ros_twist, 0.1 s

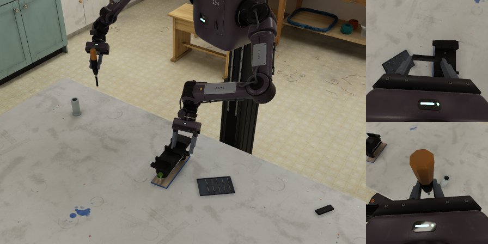R 465 -472 239, 54 54 -64, 71 -71 0, 28. L 447 206 154, 48 31 -82, 39 -91 -12, 73. Base. Camera 1302 1258 1332, -50 -62 -61, -78 62 1

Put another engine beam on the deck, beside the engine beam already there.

right_twist: {linear: {x: 0.000, y: 0.000, z: 0.000}, angular: {x: 0.00, y: 0.00, z: 0.00}}
right_gripper: {position: 0.000}
left_twist: {linear: {x: 0.109, y: -0.123, z: -0.045}, angular: {x: -0.11, y: -0.49, z: 0.06}}
left_gripper: {position: 0.064}
cmd_vel: {linear: {x: 0.000, y: 0.000}, angular: {z: 0.00}}
